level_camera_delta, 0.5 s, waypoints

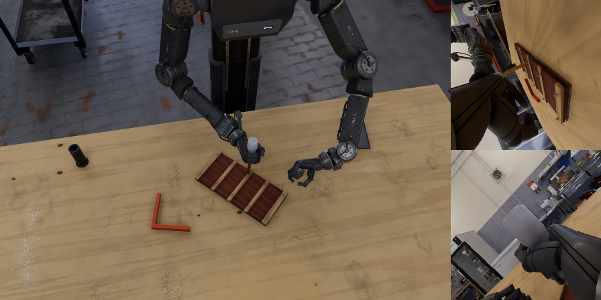R 146 1018 648, 94 -5 -33, -33 -12 -94, 0, tips 30 55 86, 17 30 59, 5 29 59, -8 26 56, -18 25 54. L 246 1108 588, -50 42 -76, 82 -6 -57, 4, tips 15 -27 90, 15 -52 92, 5 -36 62, -9 -34 56, -18 -33 50. Base. Camera 1200, 1 84 55, 100 -1 0

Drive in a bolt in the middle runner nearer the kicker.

R501505500500500501500t499508495i501509487m501509488r499511486l499509485 L500500500500500500501t500500500m500500500l500500500 B500500500
